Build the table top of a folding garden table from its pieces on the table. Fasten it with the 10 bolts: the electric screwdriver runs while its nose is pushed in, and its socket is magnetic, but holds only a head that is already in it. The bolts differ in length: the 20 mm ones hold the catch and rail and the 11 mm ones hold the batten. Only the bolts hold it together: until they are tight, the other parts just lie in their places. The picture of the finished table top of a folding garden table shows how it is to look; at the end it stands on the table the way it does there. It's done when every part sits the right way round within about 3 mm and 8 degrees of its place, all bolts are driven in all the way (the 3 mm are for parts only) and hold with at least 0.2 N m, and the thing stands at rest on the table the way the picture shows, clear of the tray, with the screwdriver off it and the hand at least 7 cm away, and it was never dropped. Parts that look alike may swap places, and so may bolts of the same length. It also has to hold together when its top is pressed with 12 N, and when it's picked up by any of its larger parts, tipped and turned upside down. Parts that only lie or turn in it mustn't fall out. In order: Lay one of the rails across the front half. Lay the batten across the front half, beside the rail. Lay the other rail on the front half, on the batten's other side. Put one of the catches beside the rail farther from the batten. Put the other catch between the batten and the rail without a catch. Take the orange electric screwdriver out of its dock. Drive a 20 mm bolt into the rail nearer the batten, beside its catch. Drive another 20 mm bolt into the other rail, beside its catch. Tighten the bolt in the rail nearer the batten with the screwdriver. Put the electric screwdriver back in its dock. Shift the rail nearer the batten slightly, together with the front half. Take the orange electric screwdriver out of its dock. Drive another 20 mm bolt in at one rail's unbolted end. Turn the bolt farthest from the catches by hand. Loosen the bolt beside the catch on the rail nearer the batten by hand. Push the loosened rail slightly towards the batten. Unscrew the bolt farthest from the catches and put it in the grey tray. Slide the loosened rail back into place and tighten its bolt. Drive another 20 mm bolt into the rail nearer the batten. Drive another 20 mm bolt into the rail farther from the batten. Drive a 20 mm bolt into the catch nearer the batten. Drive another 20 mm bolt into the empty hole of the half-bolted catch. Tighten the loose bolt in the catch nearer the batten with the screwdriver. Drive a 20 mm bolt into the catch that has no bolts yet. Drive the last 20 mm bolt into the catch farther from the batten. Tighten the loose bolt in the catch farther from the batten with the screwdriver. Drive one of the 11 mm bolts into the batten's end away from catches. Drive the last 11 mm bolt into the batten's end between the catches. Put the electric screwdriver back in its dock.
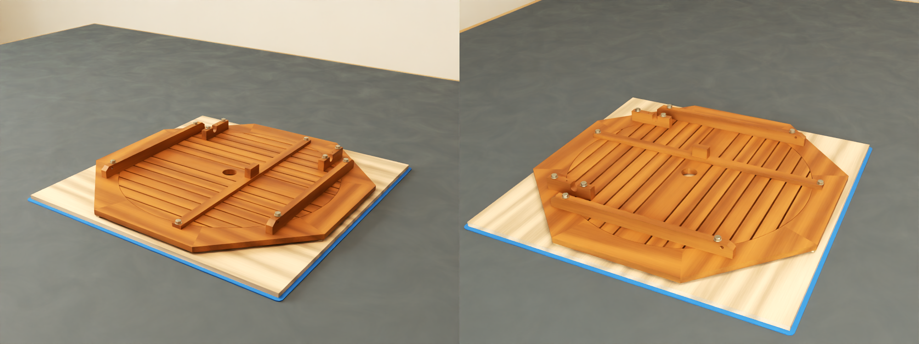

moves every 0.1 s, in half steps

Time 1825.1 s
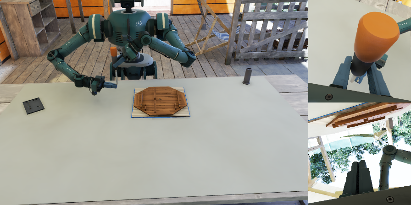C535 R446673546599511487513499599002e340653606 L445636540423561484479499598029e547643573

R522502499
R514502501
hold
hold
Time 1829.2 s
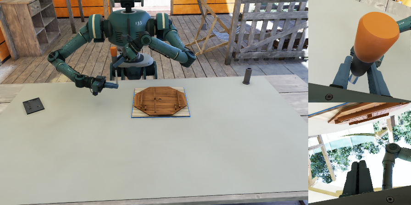C535 R447671542599511487513499599002e342654602 L445636540423561484479499598029e547643573

R500492500
R500490500
R500490500
R502490500 L500504500500500498500
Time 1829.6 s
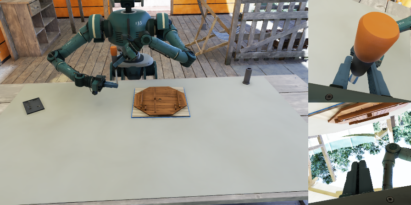C535 R447670542599511487513499599002e342653602 L445635540422561484479499598029e547643573

R502490500
hold
R500492500
hold
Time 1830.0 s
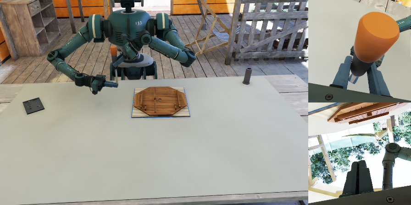C535 R447669542599511487513499599002e342652602 L445635540423561484479499598029e547643573

hold
R500496502
hold
hold
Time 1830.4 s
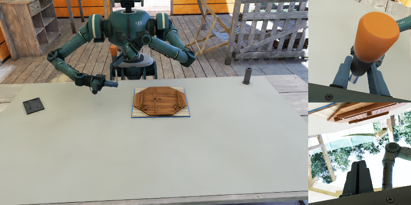C535 R447669542599511487513499599001e341652602 L445635540423561484479499598029e547643573

R500498500
R500502500
R500504500
R500506500
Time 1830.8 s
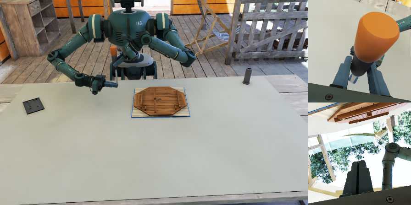C535 R447670542599511487513500599001e342653602 L445636540423561484479499598029e547643573

hold
R500504500
L500500500
hold
R500500502
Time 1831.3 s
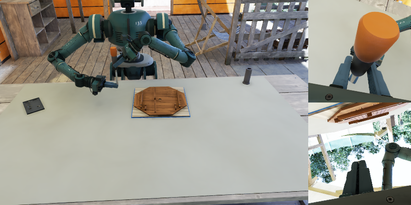C535 R447670541599510487513500599002e342653602 L445636540423562484479499598029e547643573

hold
hold
R500500500e523552527
hold
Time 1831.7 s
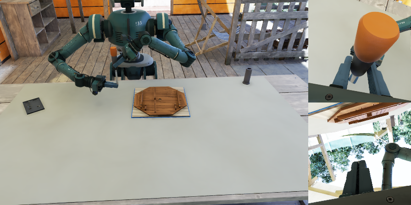C535 R448670542599511488512500599002e344657604 L445636540423562484479499598029e547643573

R498502500500502500500
hold
R500500500
hold
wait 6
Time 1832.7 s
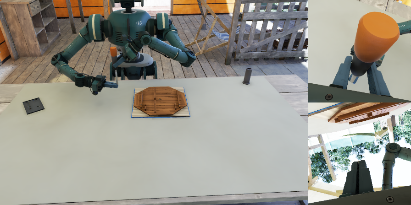C535 R447670542599511487513500599002e345660606 L445636540423562484479499598029e547643573

R500500500500500500514
R500500500500500500510
hold
hold
hold
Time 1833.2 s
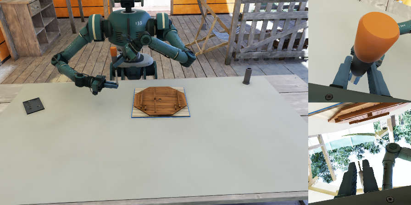C535 R447670542599511487513500599012e345660606 L445636540423562484479499598029e547643573

R492500502
R482498503
R462498504496498504503
R444498507492498510500
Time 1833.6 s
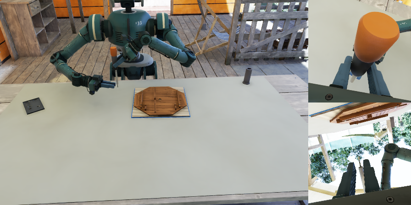C535 R441670542598513487513502599015e342658608 L445636540423562484479499598029e547643573

R425502510483498517495
R413506512477494525500
R405506510475492531500 L510500502
R402508507474492533500 L524502507
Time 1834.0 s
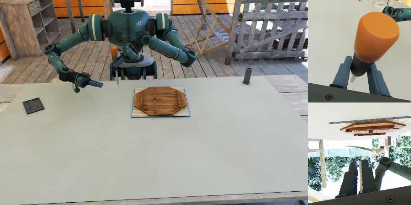C535 R422671544595529487507521598010e334647615 L446636540423562484479499598029e548643573

R397512509476490535500 L545506514500502500500
R395516509476488537500 L565508519500504500500
R393516509478488539500 L579508522500506500500
R395516509482488539500 L585510524500506500500
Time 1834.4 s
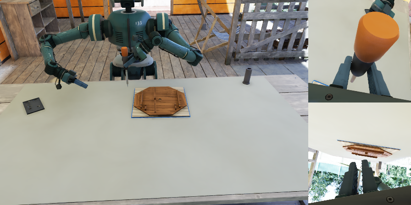C535 R398675546584553488490537592010e327632621 L461638544423562486482499598029e559645581

R395516511484488539500 L589510526500504500500
R395518513488486539500 L589508526500506500500
R393516513490486542500 L591506526500506500500
R391514511492486542500 L591506526502506500500
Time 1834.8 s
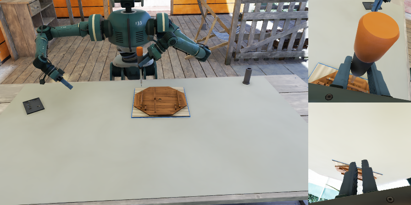C535 R375678549566575490469539587010e325619625 L480640550422562489485499599029e574645595

R393514511496486540500 L591506526502506500500
R393516511498488540500 L591506524500506500500
R393518511500488540500 L591506526
R395520511502488540500 L589508528500504500500
